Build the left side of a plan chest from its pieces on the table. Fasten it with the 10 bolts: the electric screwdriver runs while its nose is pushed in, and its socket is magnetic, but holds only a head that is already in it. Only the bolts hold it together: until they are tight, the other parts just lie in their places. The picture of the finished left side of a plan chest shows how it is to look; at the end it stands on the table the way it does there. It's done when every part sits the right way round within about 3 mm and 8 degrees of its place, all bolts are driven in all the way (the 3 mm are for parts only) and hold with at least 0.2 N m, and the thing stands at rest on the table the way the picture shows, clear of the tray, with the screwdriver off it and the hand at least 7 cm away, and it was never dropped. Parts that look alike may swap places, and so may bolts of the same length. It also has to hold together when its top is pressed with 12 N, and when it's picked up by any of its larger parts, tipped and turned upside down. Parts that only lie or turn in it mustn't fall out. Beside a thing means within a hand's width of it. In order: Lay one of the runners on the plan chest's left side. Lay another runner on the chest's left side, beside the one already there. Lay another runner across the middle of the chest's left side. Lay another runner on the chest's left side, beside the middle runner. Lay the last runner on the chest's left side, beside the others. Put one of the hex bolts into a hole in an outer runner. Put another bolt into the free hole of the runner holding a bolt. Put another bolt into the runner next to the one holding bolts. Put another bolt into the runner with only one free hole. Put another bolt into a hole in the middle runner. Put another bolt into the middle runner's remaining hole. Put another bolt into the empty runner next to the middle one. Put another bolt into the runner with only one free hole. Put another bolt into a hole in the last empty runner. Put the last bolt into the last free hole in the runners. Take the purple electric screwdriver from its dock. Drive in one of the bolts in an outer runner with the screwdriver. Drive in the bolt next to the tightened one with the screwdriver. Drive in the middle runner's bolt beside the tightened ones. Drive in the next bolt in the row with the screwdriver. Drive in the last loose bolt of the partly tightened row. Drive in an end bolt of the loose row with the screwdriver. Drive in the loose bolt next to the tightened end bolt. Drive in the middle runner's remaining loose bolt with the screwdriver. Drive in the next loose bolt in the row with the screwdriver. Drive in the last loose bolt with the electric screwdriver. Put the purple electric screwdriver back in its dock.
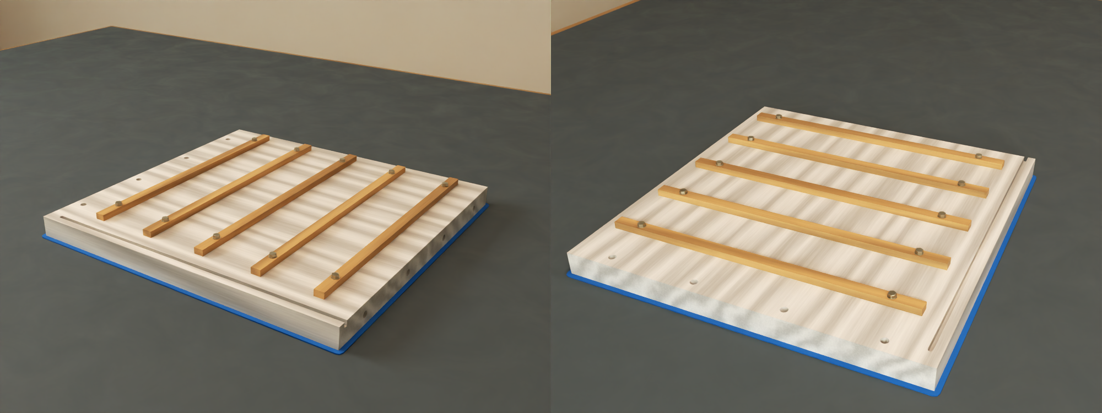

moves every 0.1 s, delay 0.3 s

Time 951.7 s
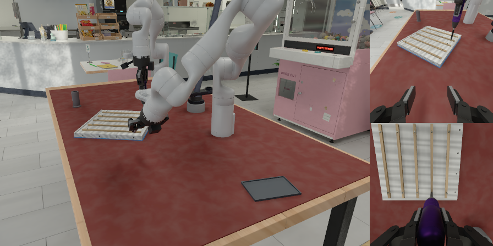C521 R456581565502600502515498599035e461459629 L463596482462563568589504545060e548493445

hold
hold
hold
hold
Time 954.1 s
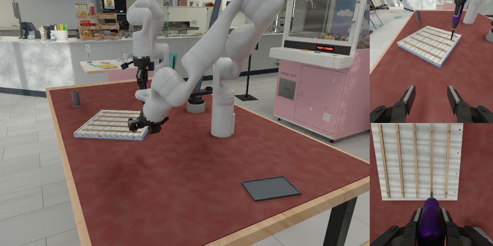C521 R456582565502600502515498599035e460459629 L463596482462563568589504545060e548493445

R500496501
R500493500
R500489500
R500489500
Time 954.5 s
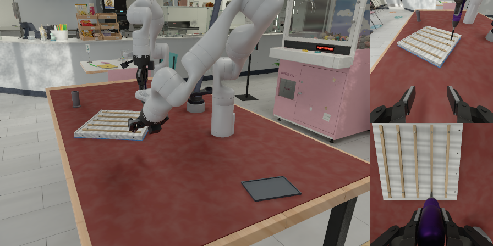C521 R456581566502600501515498599035e460458630 L463596482462563568589504545060e548493445

R501491502
R502491505
R505492515
R506493525499500501500
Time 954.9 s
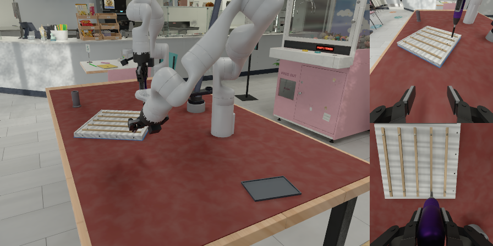C521 R456577566502600502515498599035e460457631 L463596482462563568589504545060e548493445

R507496529
R505498527
R504501519
R502502509
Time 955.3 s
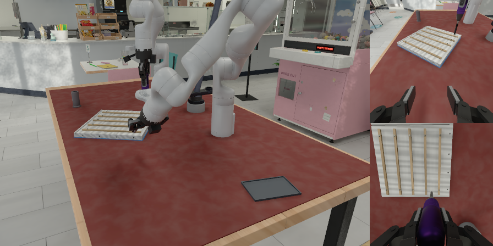C521 R459574575501600501515499599035e461453641 L463596482462563568589504545060e548493445

hold
R500500501
R500499500
hold
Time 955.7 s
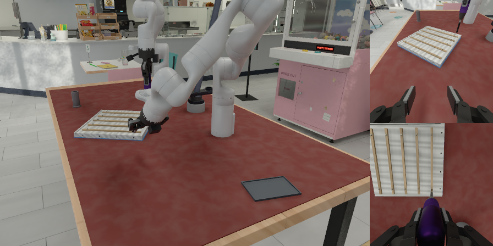C521 R460575580501600501515499599035e462452645 L463596482462563568589504545060e548493445

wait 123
R499501501499500501500
R498503501
R498505501499500502500
R498504501
R500503501
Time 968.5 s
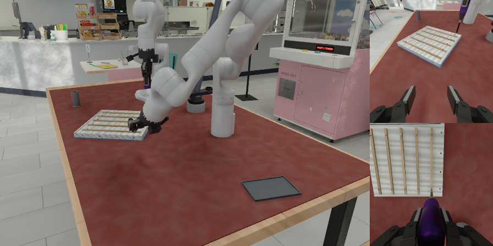C521 R459576580501600501515499599035e462452645 L463596482462563568589504545060e548493445

R500501499
hold
hold
hold
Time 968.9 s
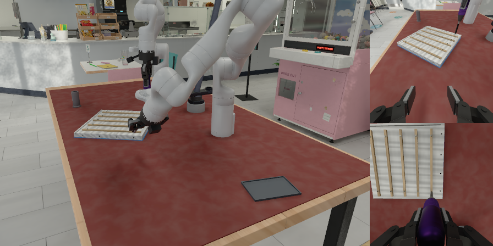C521 R459578581499600500515500599035e462452644 L463596482462563568589504545060e548493445

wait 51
R499499501
R499499502499500499500
hold
R500499501
hold
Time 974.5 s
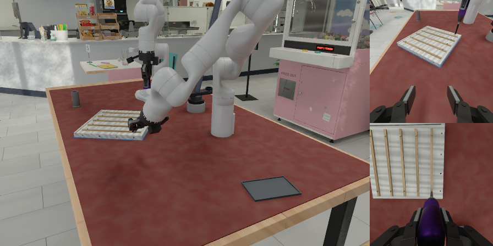C521 R459578581500600500515501599035e462452645 L463596482462563568589504545060e548493445

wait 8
R500499499501500499500
R499499498
hold
hold
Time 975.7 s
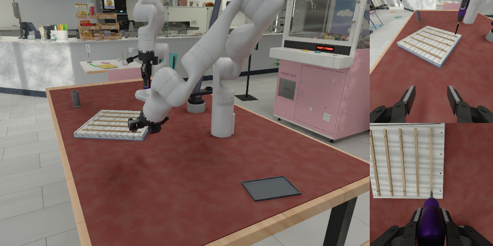C521 R459578581500600499515501599035e461452645 L463596482462563568589504545060e548493445

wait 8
R500500500
R500502500
hold
R500502500
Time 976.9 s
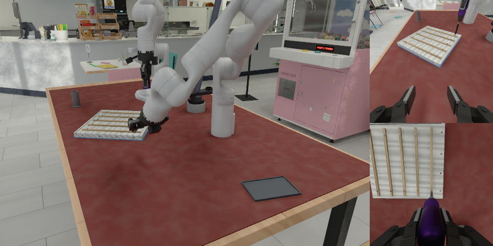C521 R458578581501600500515500599035e461452644 L463596482462563568589504545060e548493445

hold
hold
hold
R499499500
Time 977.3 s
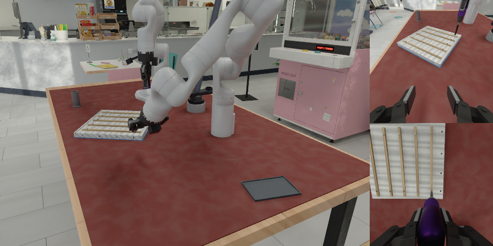C521 R458579580501600500515500599035e461452643 L463596482462563568589504545060e548493445

R498499499
hold
hold
hold
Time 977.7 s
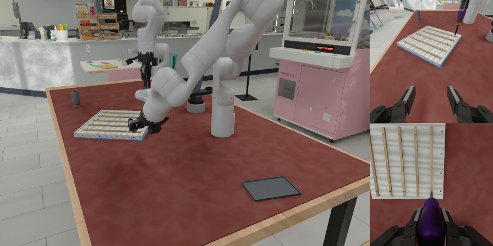C521 R458579581501600500515500599035e461452643 L463596482462563568589504545060e548493445

R500499500
hold
R500501500
R500504500
R500506500
R500508500
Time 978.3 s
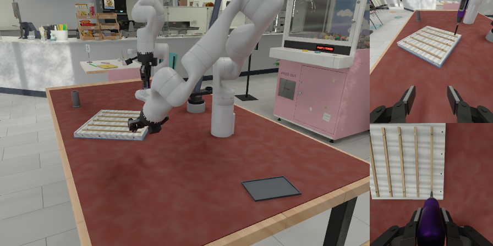C521 R458579580501600500515500599035e461452643 L463596482462563568589504545060e548493445

R500508500
hold
hold
R500507501
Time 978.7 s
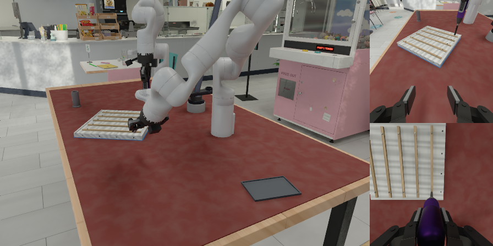C521 R458581580501600501515499599035e461453642 L463596482462563568589504545060e548493445

hold
hold
hold
R500507500
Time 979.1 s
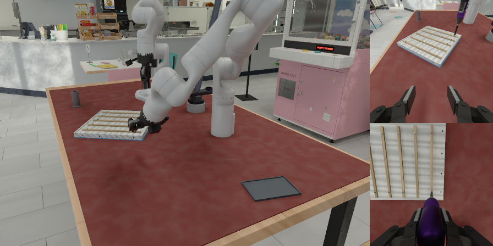C521 R458581580501600501515499599035e461453642 L463596482462563568589504545060e548493445

hold
R500508501
R500507501
hold
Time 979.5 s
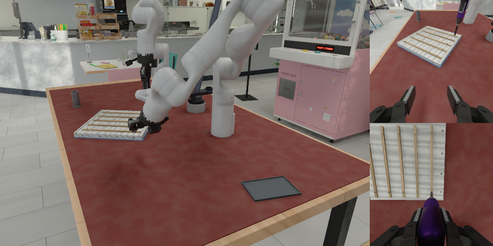C521 R458581580501600501515499599035e461453642 L463596482462563568589504545060e548493445

hold
hold
R500507501
hold
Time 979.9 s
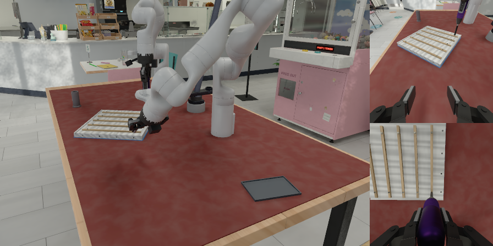C521 R458581580501600501515499599035e461453642 L463596482462563568589504545060e548493445

R500507501
hold
R500507500
hold
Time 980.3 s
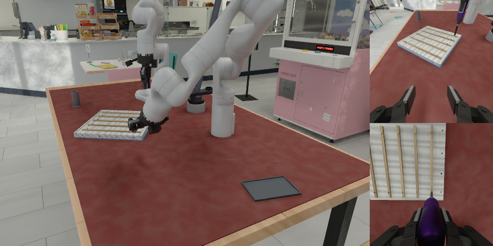C521 R458581580501600500515499599035e461453642 L463596482462563568589504545060e548493445

hold
R500507501
hold
R500507501
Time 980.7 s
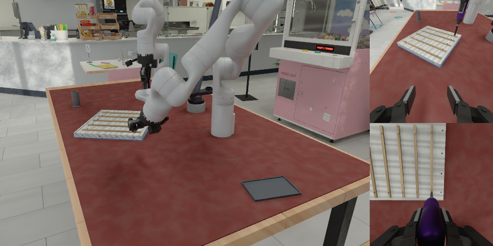C521 R458581580501600501515499599035e461453641 L463596482462563568589504545060e548493445

hold
hold
hold
R500507501
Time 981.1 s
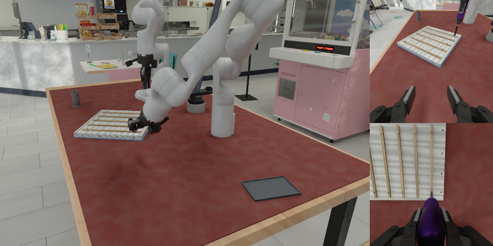C521 R458581580501600501515499599035e461453641 L463596482462563568589504545060e548493445

hold
hold
hold
hold
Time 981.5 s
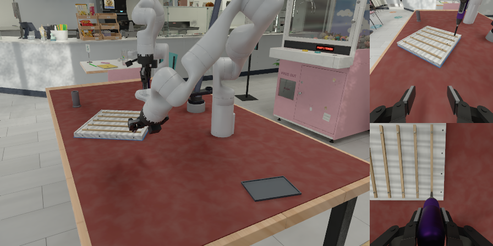C521 R458582580501600501515499599035e461453641 L463596482462563568589504545060e548493445

R500507500
hold
hold
R500507501
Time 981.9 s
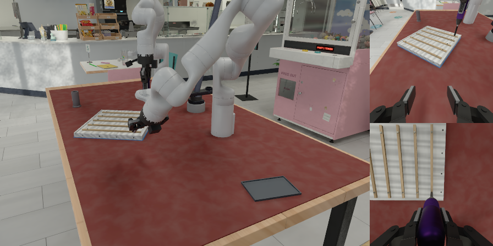C521 R458582580501600501515499599035e461453641 L463596482462563568589504545060e548493445

hold
hold
hold
hold
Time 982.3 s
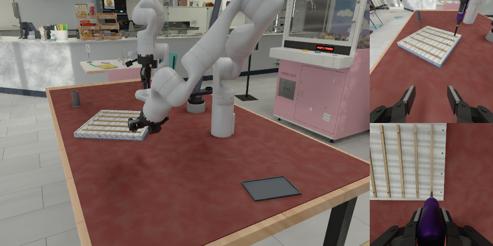C521 R458582580501600501515499599035e461453641 L463596482462563568589504545060e548493445

hold
hold
Re493501497
hold
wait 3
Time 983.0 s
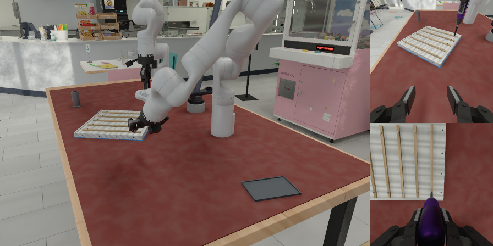C521 R458582580501600501515499599035e459453641 L463596482462563568589504545060e548493445

hold
R500508501
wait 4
R500506501
R500502501
R500499501
R500498501
R500498500
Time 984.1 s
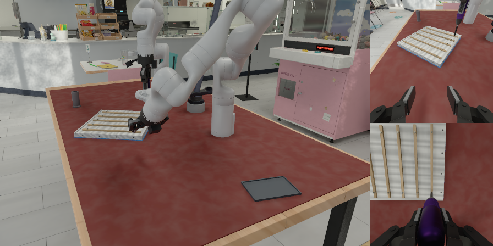C521 R458582580501600501515499599035e459453641 L463596482462563568589504545060e548493445

R500496500
R500494500
R500490500
R499489500
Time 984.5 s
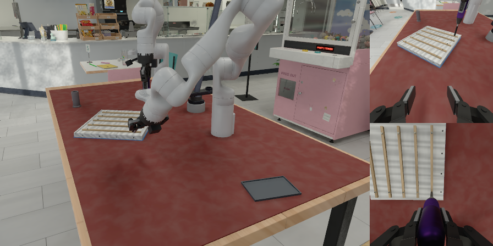C521 R458581580501600500515500599035e459453642 L463596482462563568589504545060e548493445

R498492501
R493493504
R483491507500501500500
R471490512500504500500
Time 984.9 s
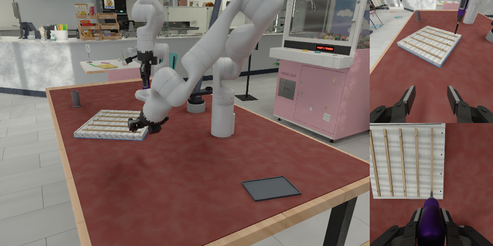C521 R458577581501600500515500599035e459452645 L463596482462563568589504545060e548493445

R461490515500508500500
R456489519500512499500
R452488521500514499500
R450487522501515500500
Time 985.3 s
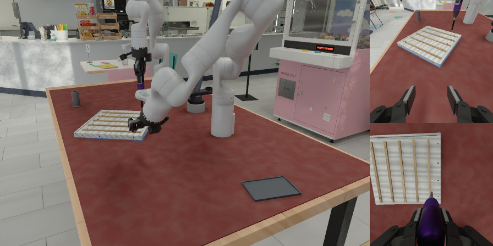C521 R446574585501600500521500598035e457451649 L463596482462563568589504545060e548493445

R448489520501515501500
R448489519500515501500
R448491521500515500500
R449491523501515500500
